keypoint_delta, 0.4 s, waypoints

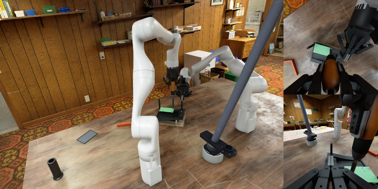R 230 568 1055, -29 21 -93, -95 0 30, 0. L 166 481 1059, 0 100 0, 100 0 -4, 30. Camera 708, -4 44 90, 100 9 0

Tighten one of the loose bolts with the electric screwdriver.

R500503500501503501501503501 L492482486471500500531500498
